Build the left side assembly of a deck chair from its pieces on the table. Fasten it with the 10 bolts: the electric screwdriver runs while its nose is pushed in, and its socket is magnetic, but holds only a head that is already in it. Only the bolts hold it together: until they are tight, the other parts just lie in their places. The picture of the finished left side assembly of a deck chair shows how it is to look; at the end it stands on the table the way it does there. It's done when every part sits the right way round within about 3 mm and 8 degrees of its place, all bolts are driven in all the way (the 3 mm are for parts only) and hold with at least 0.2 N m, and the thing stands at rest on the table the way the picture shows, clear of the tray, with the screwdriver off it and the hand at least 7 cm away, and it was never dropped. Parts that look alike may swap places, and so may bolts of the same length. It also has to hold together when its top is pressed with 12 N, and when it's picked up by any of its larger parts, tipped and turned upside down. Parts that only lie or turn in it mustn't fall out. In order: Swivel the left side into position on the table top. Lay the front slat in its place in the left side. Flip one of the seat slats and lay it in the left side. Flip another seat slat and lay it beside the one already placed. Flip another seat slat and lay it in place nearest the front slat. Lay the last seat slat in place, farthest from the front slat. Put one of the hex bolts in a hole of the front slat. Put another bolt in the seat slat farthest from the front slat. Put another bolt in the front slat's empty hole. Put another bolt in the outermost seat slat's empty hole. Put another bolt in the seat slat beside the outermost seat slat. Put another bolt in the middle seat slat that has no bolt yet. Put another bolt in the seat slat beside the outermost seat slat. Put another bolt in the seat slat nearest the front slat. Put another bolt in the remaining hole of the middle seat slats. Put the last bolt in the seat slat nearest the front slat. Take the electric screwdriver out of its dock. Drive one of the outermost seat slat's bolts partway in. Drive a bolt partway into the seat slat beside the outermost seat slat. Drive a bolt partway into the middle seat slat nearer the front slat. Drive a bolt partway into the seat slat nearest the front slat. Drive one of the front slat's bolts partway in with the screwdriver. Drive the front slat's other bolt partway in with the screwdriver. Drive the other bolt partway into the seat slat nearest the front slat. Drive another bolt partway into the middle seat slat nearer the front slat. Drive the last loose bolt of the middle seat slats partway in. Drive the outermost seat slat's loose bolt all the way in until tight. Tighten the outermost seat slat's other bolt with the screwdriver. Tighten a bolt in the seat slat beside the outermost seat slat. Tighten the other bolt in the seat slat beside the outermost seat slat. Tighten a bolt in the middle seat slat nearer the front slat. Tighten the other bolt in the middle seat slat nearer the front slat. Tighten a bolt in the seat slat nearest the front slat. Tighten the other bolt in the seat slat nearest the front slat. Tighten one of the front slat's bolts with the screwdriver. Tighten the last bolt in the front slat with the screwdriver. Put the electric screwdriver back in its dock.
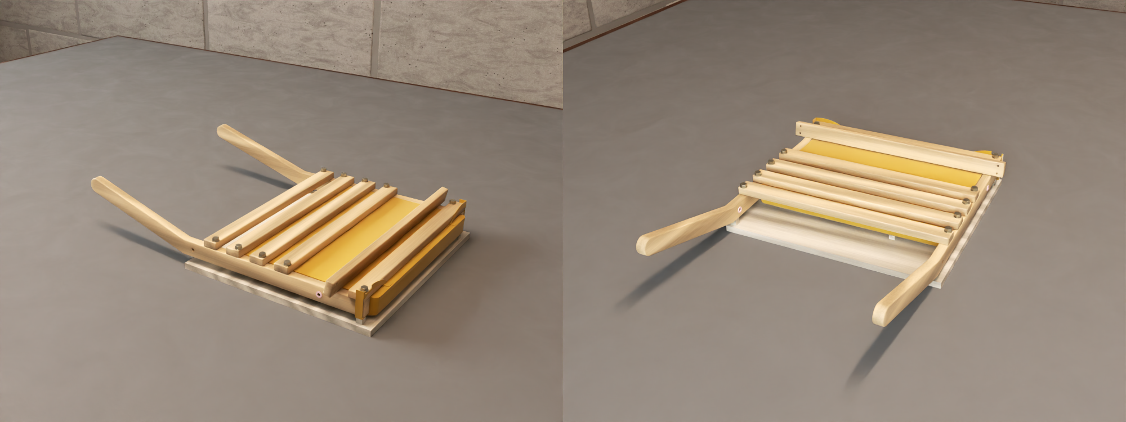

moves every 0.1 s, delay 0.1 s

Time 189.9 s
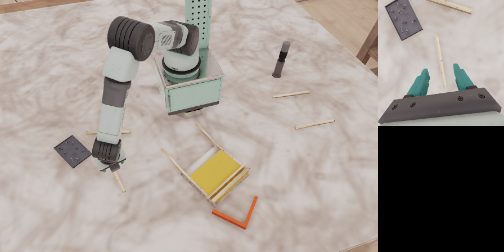C552 R428728379482594530585500553059e461609406

R509521483489500494504
R511523480488500493504
R511523480487500492500
R511523481487500492500
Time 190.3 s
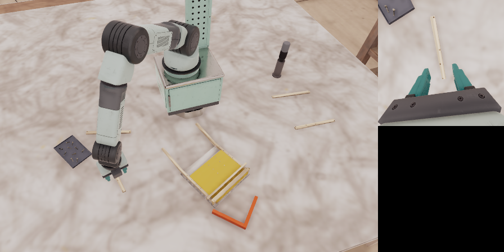C552 R431736372490598517585500553054e456612406

R508522486489500494500
R506521491493500496495
R503518496496500498500
R501514499498500499495
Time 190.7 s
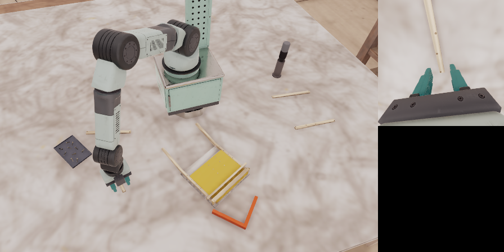C552 R435747366500600501585500553043e449620406

R500509500
R499505500500500500495
R499504500
R500503501500500500495
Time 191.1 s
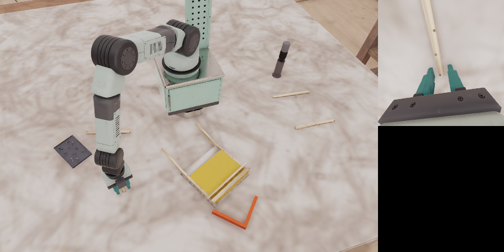C552 R435751365500600500585500553033e448622405

hold
R500500500500500500496
hold
R500500500
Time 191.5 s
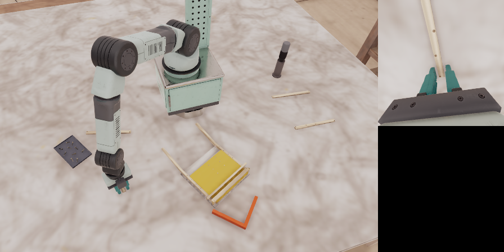C552 R435751366500600500585500553024e448622405

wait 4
R500500500500500500497
hold
hold
R500500500500500500497
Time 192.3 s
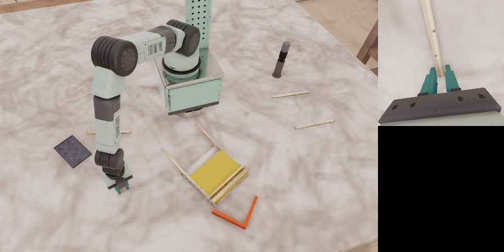C552 R435752366500600500585500553021e448622405

hold
R500500500500500500497
hold
R500500500500500500497
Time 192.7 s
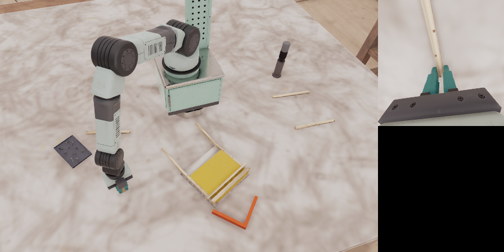C552 R435752366500600500585500553015e448622405

hold
R500500500500500500497
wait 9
R500495500
R500483500
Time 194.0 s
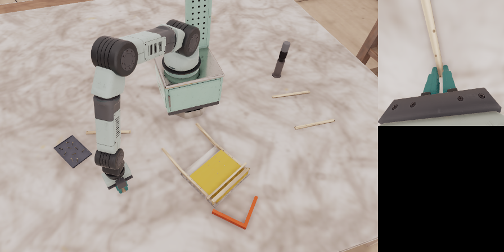C552 R435751366500600500585500553014e448622405

R500472499496500498500
R500467499490500494500
R501467499487500491500
R501468498485500490500
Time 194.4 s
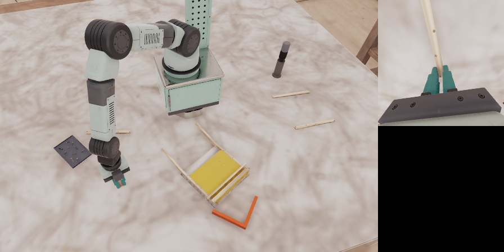C552 R436737365508599487585500553014e441611417

R501471498485500490500
R501475498487500492500
R501478498487500492500
R501478499486500491500
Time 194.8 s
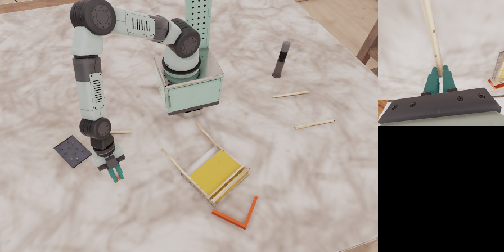C552 R436726364520592467585500553014e428608434

R500477499486500491500
R501480498487500491500
R501481498487500491500
R501481499486500491500
